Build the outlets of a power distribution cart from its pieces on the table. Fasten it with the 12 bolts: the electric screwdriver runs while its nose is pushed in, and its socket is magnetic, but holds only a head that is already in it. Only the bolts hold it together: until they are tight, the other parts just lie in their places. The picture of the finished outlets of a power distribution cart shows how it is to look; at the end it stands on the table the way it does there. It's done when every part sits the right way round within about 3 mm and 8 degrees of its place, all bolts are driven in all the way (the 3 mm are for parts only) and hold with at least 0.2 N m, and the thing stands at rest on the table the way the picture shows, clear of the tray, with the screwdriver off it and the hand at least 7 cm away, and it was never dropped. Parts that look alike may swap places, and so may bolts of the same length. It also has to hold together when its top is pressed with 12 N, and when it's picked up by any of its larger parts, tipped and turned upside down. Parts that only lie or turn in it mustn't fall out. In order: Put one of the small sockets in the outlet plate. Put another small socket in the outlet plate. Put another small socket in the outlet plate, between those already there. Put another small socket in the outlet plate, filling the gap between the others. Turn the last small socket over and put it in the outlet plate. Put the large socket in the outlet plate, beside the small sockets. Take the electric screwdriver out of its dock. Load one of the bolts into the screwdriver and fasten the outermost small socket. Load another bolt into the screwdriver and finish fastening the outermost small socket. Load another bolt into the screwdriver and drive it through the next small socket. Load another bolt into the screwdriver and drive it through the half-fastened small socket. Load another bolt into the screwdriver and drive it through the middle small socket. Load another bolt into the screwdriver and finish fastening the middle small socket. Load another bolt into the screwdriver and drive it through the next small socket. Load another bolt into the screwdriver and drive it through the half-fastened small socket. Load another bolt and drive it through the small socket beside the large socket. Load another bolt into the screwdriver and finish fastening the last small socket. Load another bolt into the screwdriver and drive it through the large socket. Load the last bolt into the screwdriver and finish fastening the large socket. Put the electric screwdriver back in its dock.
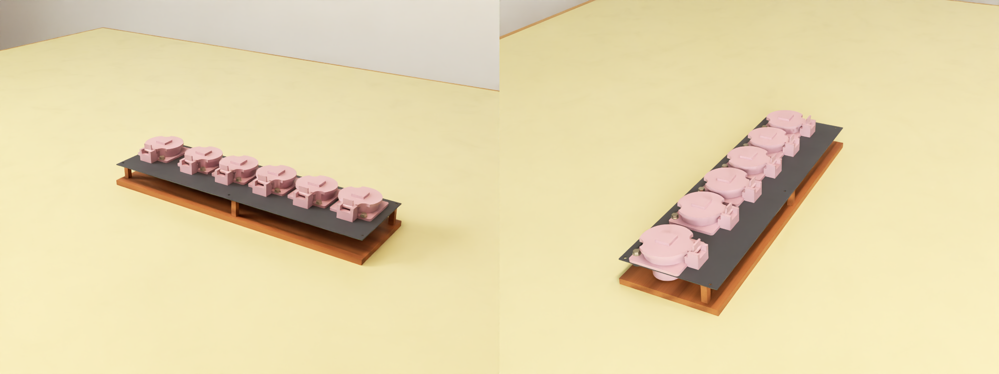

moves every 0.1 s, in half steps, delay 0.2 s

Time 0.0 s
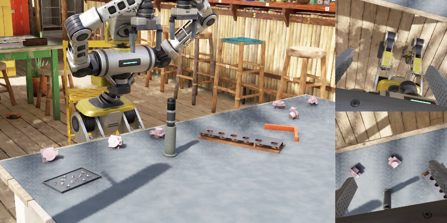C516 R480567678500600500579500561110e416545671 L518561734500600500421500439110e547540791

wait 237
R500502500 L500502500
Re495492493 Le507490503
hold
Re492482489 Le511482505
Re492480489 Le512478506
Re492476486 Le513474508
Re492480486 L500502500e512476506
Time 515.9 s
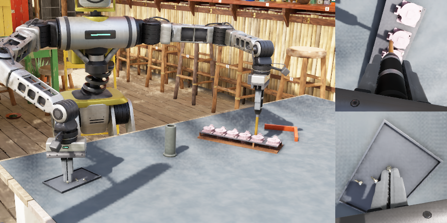C516 R428647551500600500400500490002e371563584 L586611641501600500461500408030e558553707

hold
hold
hold
L500508500
hold
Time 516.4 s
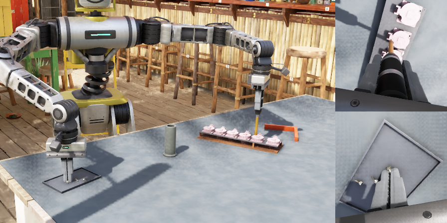C516 R428647551500600500400500490002e371563584 L586612641500600500461500408030e558553707

hold
L500510500
hold
hold
hold
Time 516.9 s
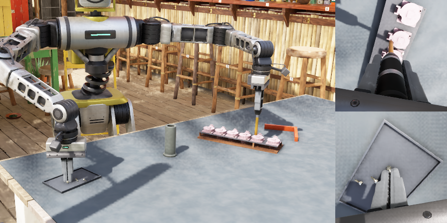C516 R428646551500600500400500490002e371563584 L586612641501600500461500408030e558553707

hold
hold
hold
hold
hold
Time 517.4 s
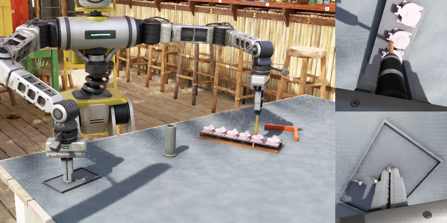C516 R428646551500600500400500490002e371563584 L586612641501600500462500407030e558553707

hold
L500510500
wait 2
L500508500
L500506500
L500502500
L500502500
L500502500
L500502500
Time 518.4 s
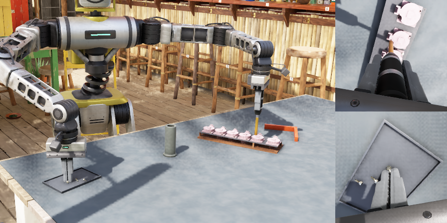C516 R428647551500600500400500490002e371563584 L586612641501600500462500408030e558553707

hold
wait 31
R500498500 L498504501499500498500
R500492500 L495504503497500495500
R501480502500498500500 L490504507492500489500
R504470502502496499500 L484506512487500482500
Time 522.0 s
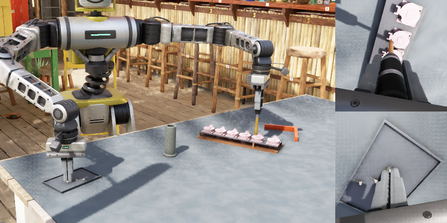C516 R428646551500600500401500490002e371563584 L586611641501600500461500408030e558553707

R509468509504492495500 L480506517484500477500
R514472517506484491500 L477508519480502472500
R520478525507476485500 L475510520479500471500
R525484531509472481500 L475508520480500472500e476498563
R529490534509470481500 L482502516485500479500
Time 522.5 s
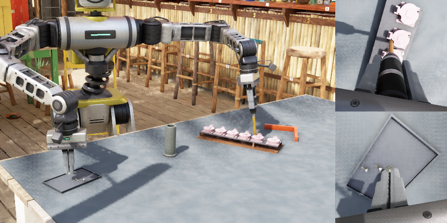C516 R430639553504600502402504483002e369560584 L581612644519597487461495408030e555551721

R530490535508470480500e490502503 L488494511490500485500
R532488534507470478500 L495476503498500497500e495498511
R529488534505470477500 L498462497503500505500
R528490532505468477500 L485454486508500511500
R528486532504470478500 L468452479509500513500
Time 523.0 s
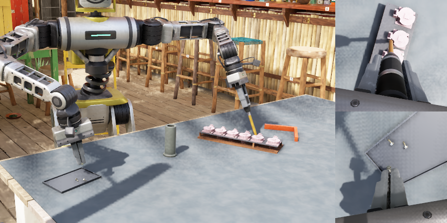C516 R438636562520597512412523458002e365561585 L577611648534591476460491409030e551550732

R527488535503470476500 L443458472509500513500
R526488533501472474500 L422466467508500511500
R525488531501472474500 L410468463506500508500e517494448
R525486531500472473500 L407468466506500508500
R526486533498472472500 L404472465506500508500
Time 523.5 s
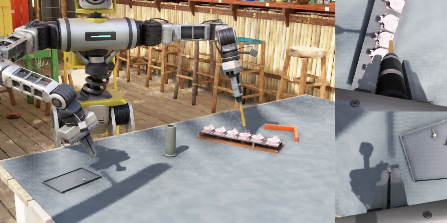C516 R445632571536591523435542437002e361565586 L565600642523596483461494408030e554551723

R526488533498474472500 L402476462506500508500e513492425
R526486533498474472500e492518506 L401472460506500508500
R526486533496476471500 L401472465506502508500e506484415
R524488534495476472500e490526507 L402472466506502508500
R528482532494476470500 L401472465504500509500e492474410
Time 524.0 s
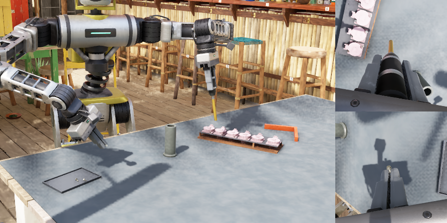C516 R452628580551580532466553422002e359568588 L539592632517598489461496408030e558550704

R524490534494478470500 L402478466506500508500
R526482533492478469500 L405472462503500508500
R523488535492480469500 L401476465504500509500
R526486533492480469500 L400472466506500508500e461476407
R523486533491482467500 L402472466506500508500
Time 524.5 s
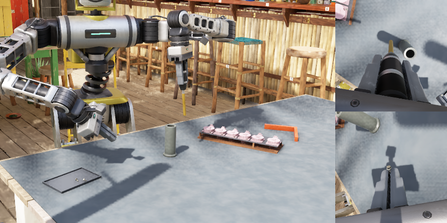C516 R459625589563567540499553415002e358574591 L512585623510599494461498408030e555545679

R523484533491482467500 L407474466504500509500e453470423
R525484531488484466500 L420478471503500508500e458462441
R528488532488484466500 L439488480503500505500
R526488533488486466500 L465496488
R525486531487488468500 L485500493500500503500
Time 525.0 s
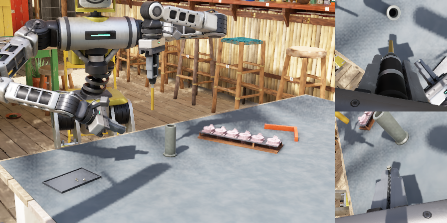C516 R466621598573550546528540413002e358582594 L487579614502600499461500408030e543537657

R525484531486488466500
R525484531487488465500
R525486531488490466500
R526486530488494469500
R528490529490496475500
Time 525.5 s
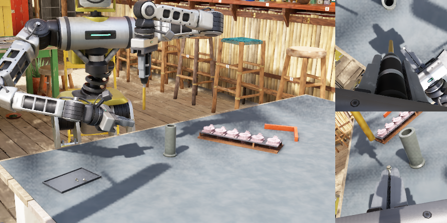C516 R473617606580531551548517414002e360592599 L482578613501600499461500408030e540536653

R527496525494496485500
R522500517497498492500
R513500511
R505500507499500498500
R501500502
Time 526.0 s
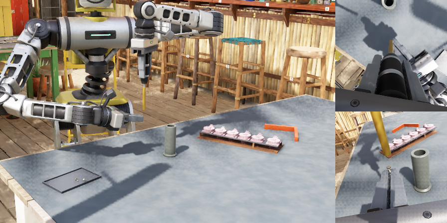C516 R480615613583520553553501416002e365599603 L482578613501600499461500408030e540537653

hold
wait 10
L498500501
L497504502
L498508504
L498512504
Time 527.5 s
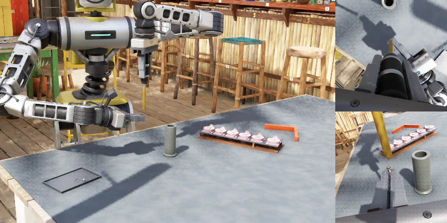C516 R481615614583519552553500416002e366599603 L482578613501600499461500408030e540537653

L497512502
L498512501
L498508501500504500500
L500506500500510500500
L500502500500534500500
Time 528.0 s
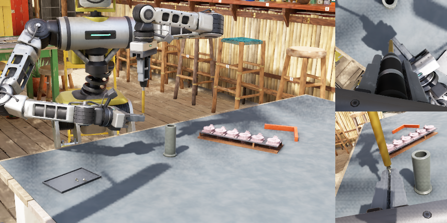C516 R481615614583519552553500416002e366599603 L481582613501600499461500408030e540538653

L500500500500564500500e500502500
L500500500500584500500
L500500500502594499500
L500500500502596499500
L500498500502596499500
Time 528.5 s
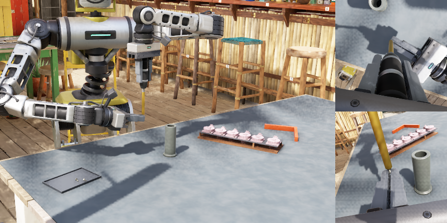C516 R481615614583519552553500416001e366599603 L481583613500600499426499432030e540539653

L500498500502584499500
L499498498502566499500
L499500498500512500500e501496502
L500500500500452500500
L501498502500416500500
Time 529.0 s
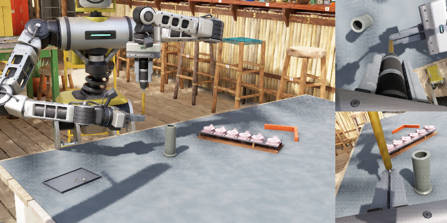C516 R481615614583519552553500415001e366599603 L481583613500600500400500506030e540543652

L501498502500406500500
L501498502500404500500
L501500502500404500500
L498500501500414500500e501486504
L498498501500428500500
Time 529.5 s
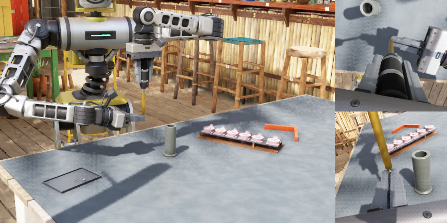C516 R481615614583519553554500416002e366599603 L481583613501600500419500441030e540540653

L500498500500454500500
hold
hold
L500500500500500500500
hold
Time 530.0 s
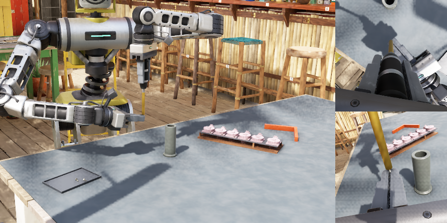C516 R481615614583519552554500416001e366599603 L481583613501600500461500408030e540538653

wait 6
R500500500500500500514
R500500500500500500511
hold
hold
hold
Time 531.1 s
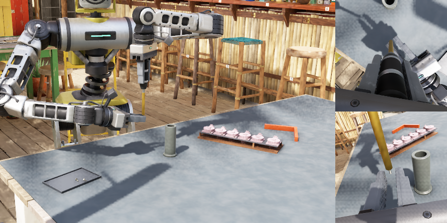C516 R481615614583519552553500416012e366599603 L481583613501600500461500408030e540538653

L500494500
L500492500
R497500500 L504486502
R496500498 L512482504
R489498491498500501500 L531484505
R480498482494498502503 L552492507
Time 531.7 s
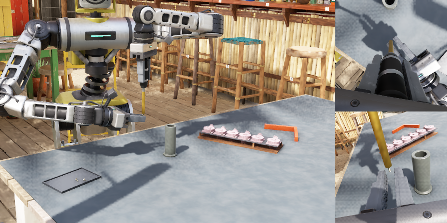C516 R481615614583519552554500416012e366599603 L482582614501600500461500408030e540538653

R471504469482496503500 L575502513
R465510458470494506500 L594512514
R461518449461492511494 L600516517
R461524442452488512500 L602516519e534514576
R462526436448482513500e495452472 L604516519
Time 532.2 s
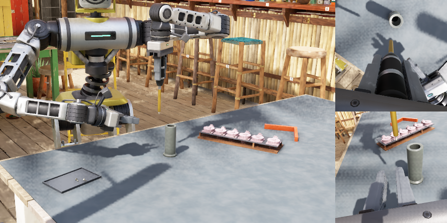C516 R475616607581528552556491417015e362595600 L498581616501600500461500408030e548540665

R461524435447480515500 L609516518
R461524435448478517500 L608516517
R460526437449474519500 L604518515
R459524436452472519500 L602518513
R458520434455470520500 L602518513
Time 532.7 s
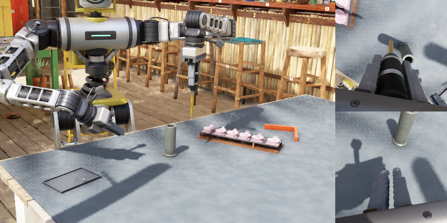C516 R464622590567561542571465439008e360584594 L527586621500600500461500408030e556545685

R456520435456468521500 L601516514
R458522437457466523500 L599518515
R457524440460464523500 L602518516
R457522440463462524500 L604516515
R456522435465462527500 L604516515
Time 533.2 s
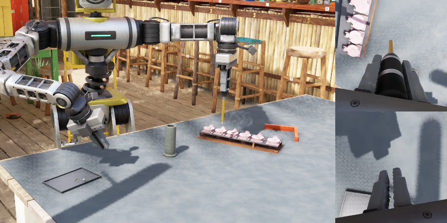C516 R452628573542587527590462479008e364575589 L554591624500600500461500408030e558548695

R455520434468462530500 L599516515
R459522439472462530500 L586524515e501498494
R462524446477466526500 L568532513
R471526459484476519500 L542536507
R481526474489484513500 L520536503
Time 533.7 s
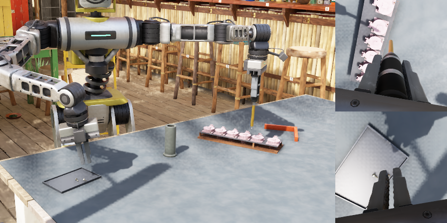C516 R440634556511599508597487522008e371569586 L581597628500600500461500408030e558549696

R491518487495492506500 L507524500
R498512497 L502514499
R500506500498500501500 L499506498
hold
hold
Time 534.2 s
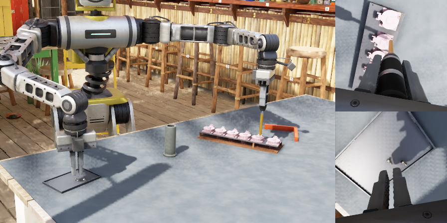C516 R436640550500600500593500536008e375569586 L588605629501600500461500408030e558551695

hold
hold
hold
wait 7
R500500500500498500505
R498502501500496500500 L500502500
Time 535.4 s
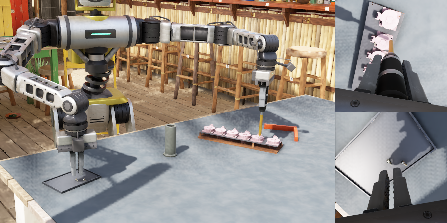C516 R436640550500600500593500536008e375569586 L588605629501600500461500408030e558551695

R500504503500492500497 L502506499
R496506505500482500500 L500510497
R494510509500474500500 L500510497
R493512510500470500500 L500508500
R494512512502468499500 L500506500
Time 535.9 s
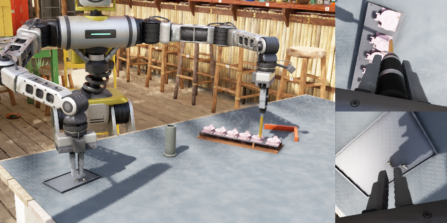C516 R435641550500600500589500545010e375570586 L588607629501600500461500408030e558551695

R495512511502470499500 L500504500
R496514508500476500500 L500502500
R496514505500486500500 L500502500
R500514503 L500502500
R500510500
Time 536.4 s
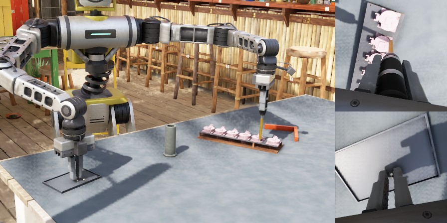C516 R434645553500600500575500566010e373571586 L588609629501600500461500408030e558552695

R500506500 L502500499
L500498500
R500500500500500500490 L498498501
hold
L498498501
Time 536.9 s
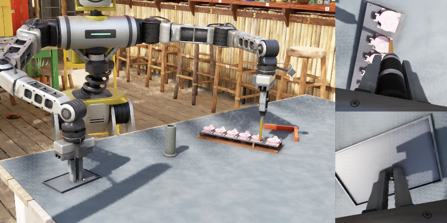C516 R434647553500600500574500567010e373572587 L588609629501600500461500408030e558552694

L499498498
hold
L500498497
L502500499
R501498502 L502502499
R501494502 L500504500
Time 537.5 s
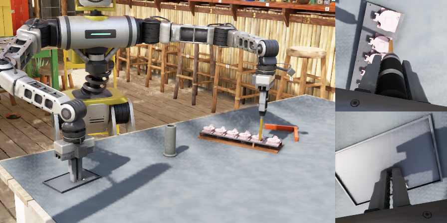C516 R434647553500600500574500567006e373572587 L588609629501600500461500408030e558552694

R496490498
R494490495
R494500495
R495508496
R497510500
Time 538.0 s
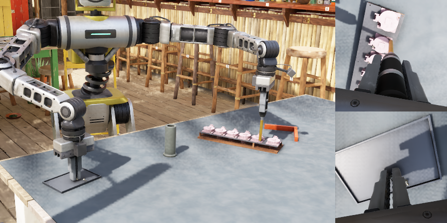C516 R433645553500600500574500567006e372571586 L588610629501600500461500408030e558552694

R498506501
hold
R500502500500500500514
R500500500500500500506
hold
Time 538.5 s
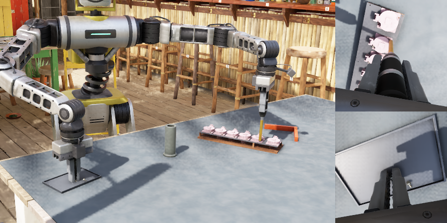C516 R433647553500600500574500567006e372571587 L588610629501600500461500408030e558552694

hold
hold
hold
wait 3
R502496499
R503488498500500500503
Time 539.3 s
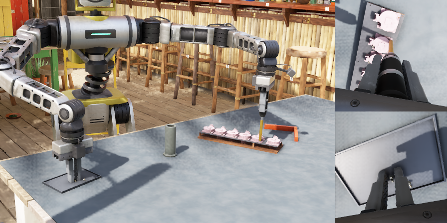C516 R433647553500600500574500567012e372572587 L588610629501600500461500408030e558552694

R507478493
R509472489500500500494
R511476487
R509484491
R504492495
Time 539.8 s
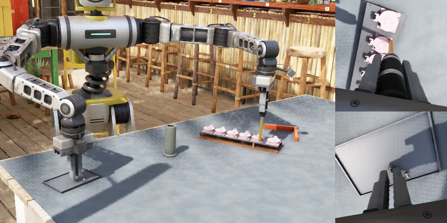C516 R434642551500600500574500567008e373570586 L588610629501600500461500408030e558552694

hold
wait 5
R500502500
R501504502500498500500
R501510502
R500520500498496501500 L501500502
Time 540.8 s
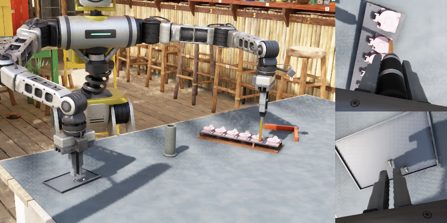C516 R435640550500600500574500567008e375569586 L588610629501600500461500408030e558552694

R500524500498496501500 L500500503
R500522500 L498500501
R500516500500498500500
R500510500 L499500498
R500506500 L500500497
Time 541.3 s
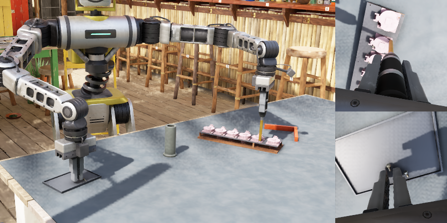C516 R435645550500600500573500569008e376571586 L588610629501600500461500408030e558552695

hold
R500500500500500500492 L500502500
L500508500
L500512500
L500514500
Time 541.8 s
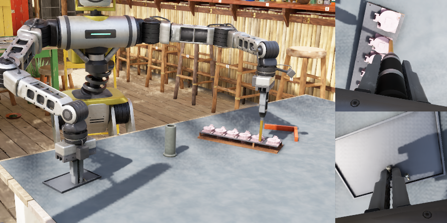C516 R435647550500600500572500569001e376572586 L588610629501600500461501408030e558553694

hold
L500512500
hold
hold
hold
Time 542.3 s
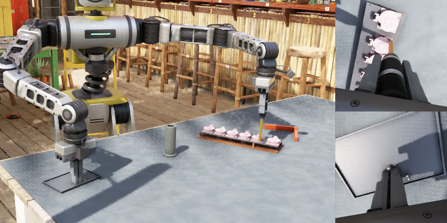C516 R435646550500600500572500569002e376572586 L588611629501600500461500408030e558553694

hold
hold
hold
hold
hold
